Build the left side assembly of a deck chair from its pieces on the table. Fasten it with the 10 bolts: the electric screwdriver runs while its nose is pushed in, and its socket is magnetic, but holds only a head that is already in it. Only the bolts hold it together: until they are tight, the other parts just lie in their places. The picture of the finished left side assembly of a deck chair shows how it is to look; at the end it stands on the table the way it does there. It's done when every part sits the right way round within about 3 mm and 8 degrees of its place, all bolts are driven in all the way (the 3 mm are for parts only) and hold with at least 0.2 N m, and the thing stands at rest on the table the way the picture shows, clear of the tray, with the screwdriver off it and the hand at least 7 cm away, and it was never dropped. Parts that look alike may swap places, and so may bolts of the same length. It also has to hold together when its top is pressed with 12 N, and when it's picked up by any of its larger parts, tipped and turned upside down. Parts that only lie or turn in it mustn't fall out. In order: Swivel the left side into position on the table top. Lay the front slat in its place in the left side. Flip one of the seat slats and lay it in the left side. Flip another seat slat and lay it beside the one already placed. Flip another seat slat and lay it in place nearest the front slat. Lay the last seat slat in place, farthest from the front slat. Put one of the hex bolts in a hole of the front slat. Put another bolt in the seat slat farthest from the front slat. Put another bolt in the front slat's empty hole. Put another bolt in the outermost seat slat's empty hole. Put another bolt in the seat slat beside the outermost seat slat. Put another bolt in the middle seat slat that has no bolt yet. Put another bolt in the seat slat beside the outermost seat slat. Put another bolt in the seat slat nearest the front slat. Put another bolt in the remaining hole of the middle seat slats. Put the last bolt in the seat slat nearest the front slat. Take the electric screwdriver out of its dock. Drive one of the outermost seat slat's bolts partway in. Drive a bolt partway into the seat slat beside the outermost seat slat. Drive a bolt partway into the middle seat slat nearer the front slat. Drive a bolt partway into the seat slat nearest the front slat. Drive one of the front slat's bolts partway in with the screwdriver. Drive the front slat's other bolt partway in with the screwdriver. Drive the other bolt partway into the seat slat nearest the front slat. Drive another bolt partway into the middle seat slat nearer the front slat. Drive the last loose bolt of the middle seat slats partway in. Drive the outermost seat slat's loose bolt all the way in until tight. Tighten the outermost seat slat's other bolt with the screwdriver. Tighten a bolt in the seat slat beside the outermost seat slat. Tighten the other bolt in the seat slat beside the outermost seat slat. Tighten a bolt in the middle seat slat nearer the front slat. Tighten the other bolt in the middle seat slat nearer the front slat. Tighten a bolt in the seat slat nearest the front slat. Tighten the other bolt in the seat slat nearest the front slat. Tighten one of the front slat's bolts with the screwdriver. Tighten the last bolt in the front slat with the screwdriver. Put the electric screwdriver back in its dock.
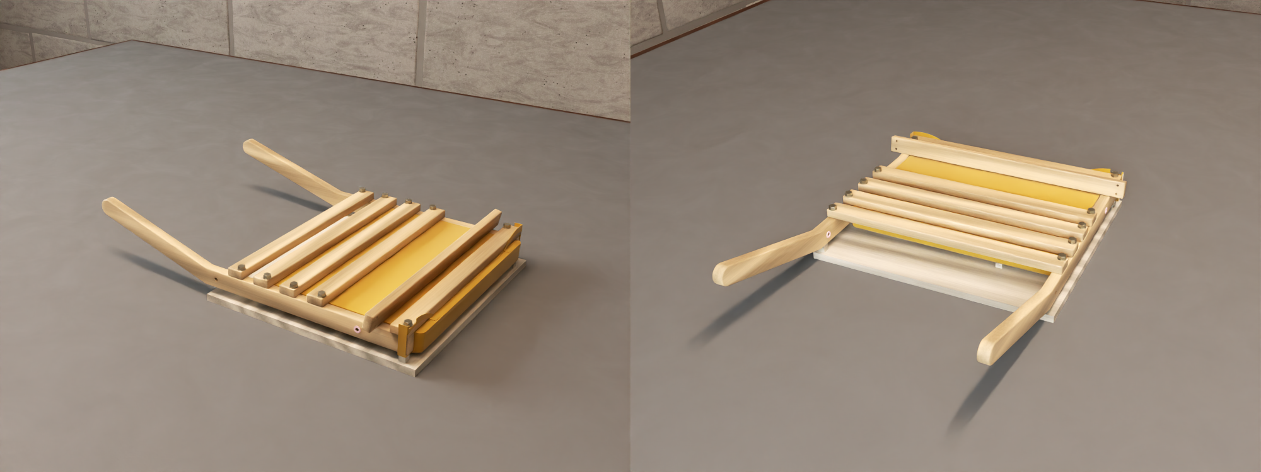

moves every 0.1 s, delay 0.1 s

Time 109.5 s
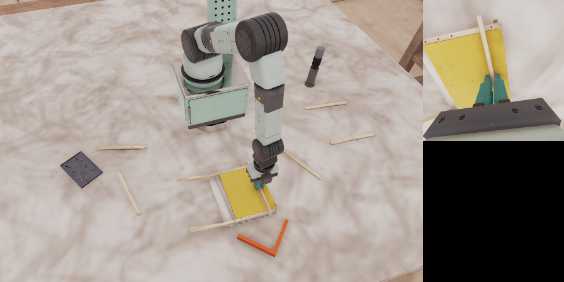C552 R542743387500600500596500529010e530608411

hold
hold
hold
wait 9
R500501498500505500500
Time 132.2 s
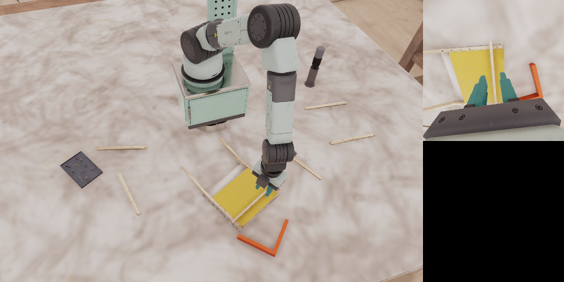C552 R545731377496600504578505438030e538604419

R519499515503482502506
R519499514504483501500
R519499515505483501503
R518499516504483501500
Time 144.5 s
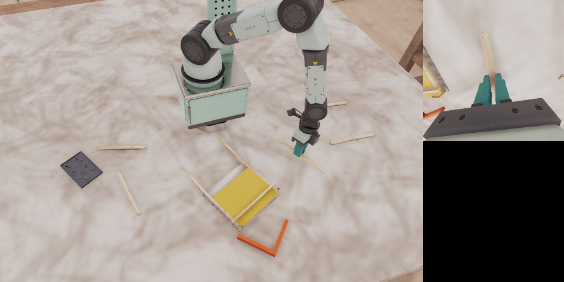C552 R583738421494599486572514568013e561605448

R497494502485499507500
R496494502484499507500
R496494501484499507500
R497494501484499507500
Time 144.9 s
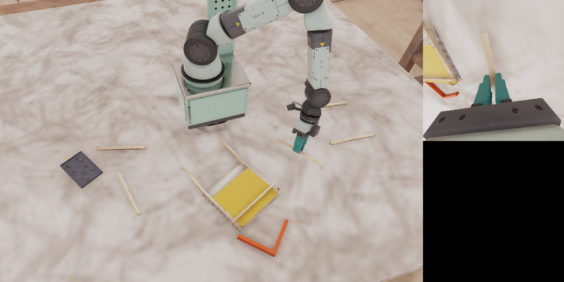C552 R581736422486593466569534564013e568607466

R498494502484499507500
R498493503484499508500
R497493502484499508500
R497493502485499507500
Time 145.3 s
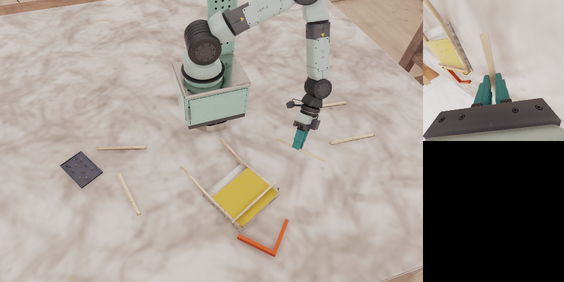C552 R580733423476580445563555554013e573615490

R498492503485499507500
R498492503484499508500
R497492503484500508500
R497492503485500507500
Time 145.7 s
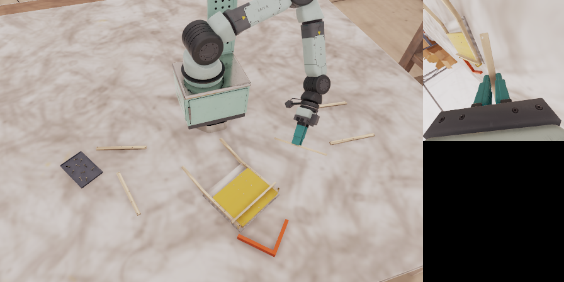C552 R579729424469562428555573540013e573626508

R497492503485499508500
R498492503485499508500
R498492504485500507500
R498493503488500506500
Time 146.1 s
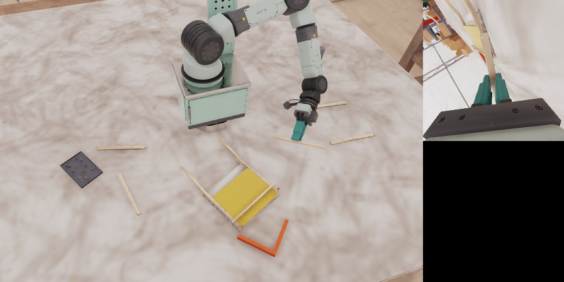C552 R578726425464540416546586522013e572639520

R499496501494499503500
R500499500498500501500
hold
hold
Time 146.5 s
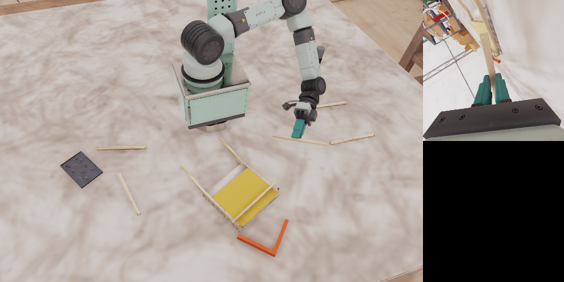C552 R578724426463531413542590514013e571645524

hold
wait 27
R498501496501501497500
R493501489503503490500
R490502485505505486500
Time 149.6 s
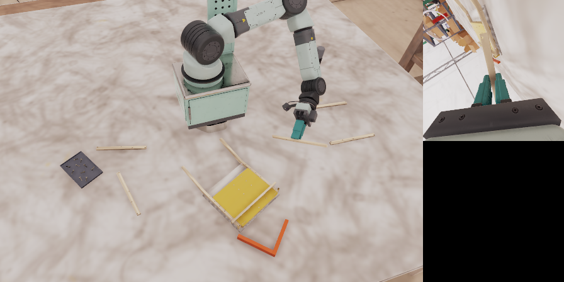C552 R576725424463536414548586515013e571644522

R491502484506507485500
R491503484506508485500
R491503484506508485500
R490503484506508485500
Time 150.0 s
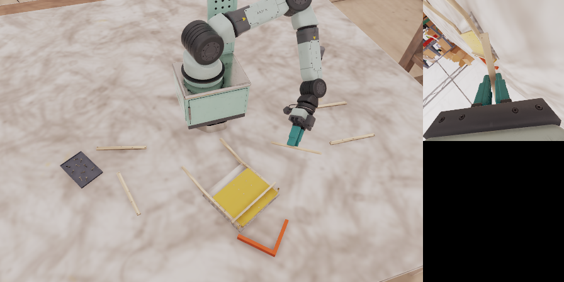C552 R573726417463550421566573516013e573638516

R491503484506508486500
R492502483506509486500
R492502484506510487500
R491502484506510487500
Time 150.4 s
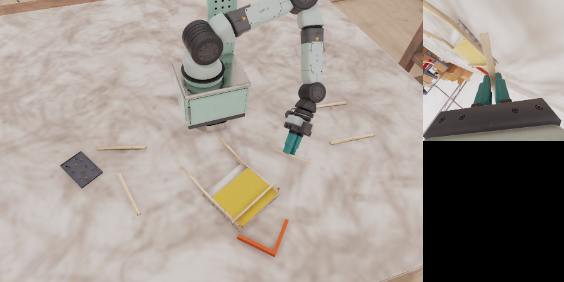C552 R569727410466564431582556512013e575630505

R490502484507511487500
R490502484507511488500
R490501483507512489500
R491502484507512489500
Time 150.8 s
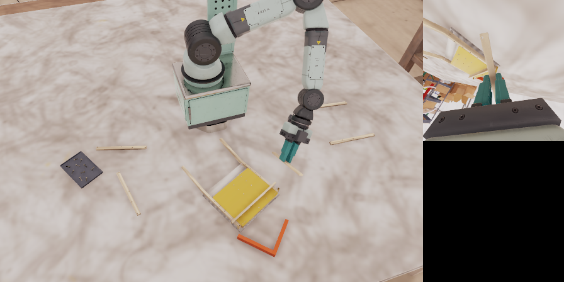C552 R564728402469578446593537500013e575618483

R491501484507513489500
R491501484507513490500
R492501483507513491500
R492502482507513491500
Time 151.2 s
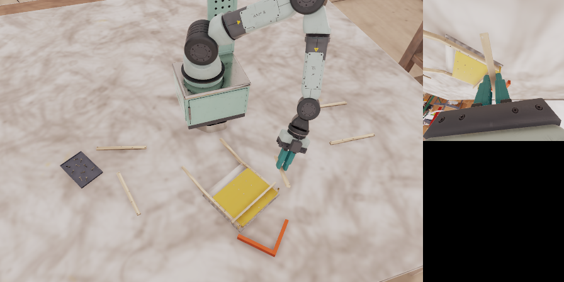C552 R560729394472588461596523484013e569609462

R491502483507513492500
R491501483508514492500
R492500483508515493500
R492500483508514493500
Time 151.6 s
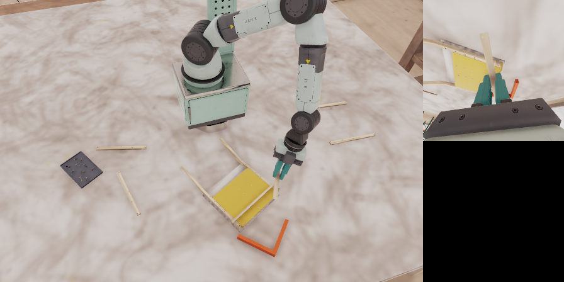C552 R557729387476594477593515465013e559605443

R491500482508514494500
R491501481508514495500
R491503482508515495500
R491502482508515495500
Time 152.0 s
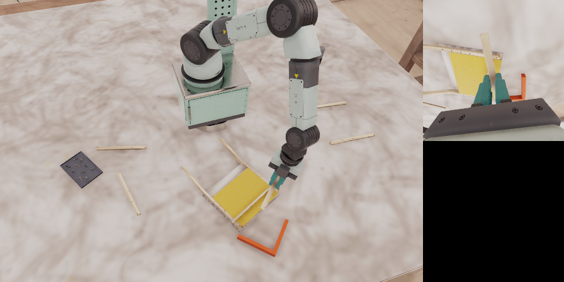C552 R553730380480598491585513449013e551605431

R492501482509515496500
R491504482509515498500
R491508483509514498500
R493513487507511498500
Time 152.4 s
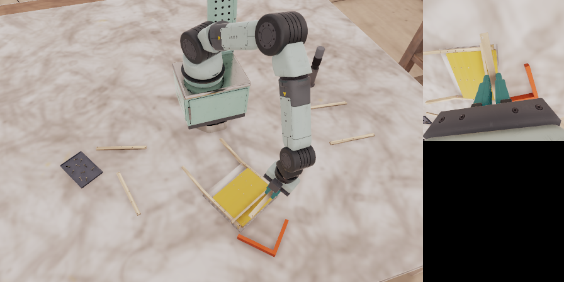C552 R549732371486598511570518431013e542612416

R497519493
R500518498500501500500
hold
hold
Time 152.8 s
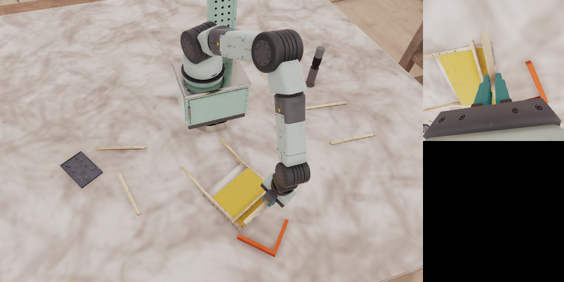C552 R548738369487598514567519428013e541618411

R500500500
hold
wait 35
R496501501501500500500
R488503502502501498500
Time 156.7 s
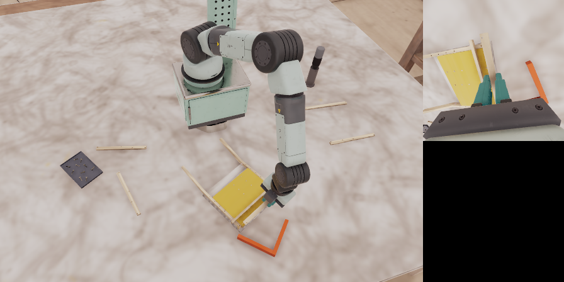C552 R548738369487598514567519429013e541618411

R485505503502501497500
R490506502502500498500
R496505500
R498504499
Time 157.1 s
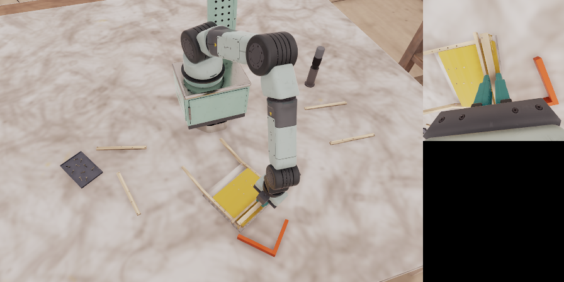C552 R543740370490598517567519429013e537618409

R499502499
R499502499
R500503499
hold
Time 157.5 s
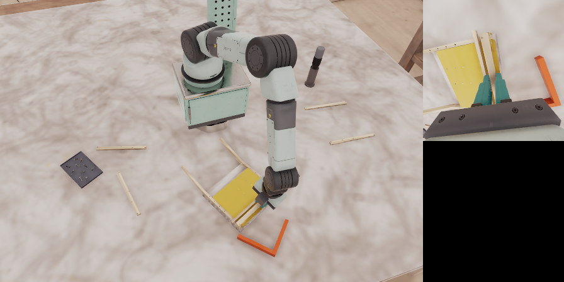C552 R543742370490598517567519429013e537619408

hold
R500501500
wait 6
R500500500500500500515
R500500500500500500503
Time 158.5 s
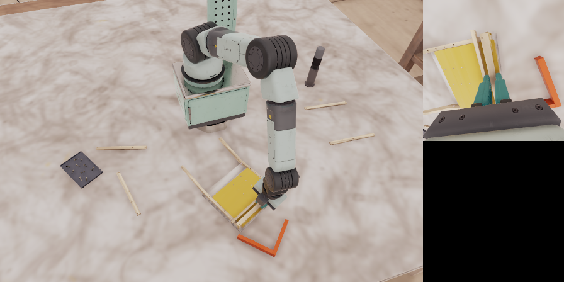C552 R543742370490598517567519429013e537619408

hold
hold
R500499500500500500495
R501495500
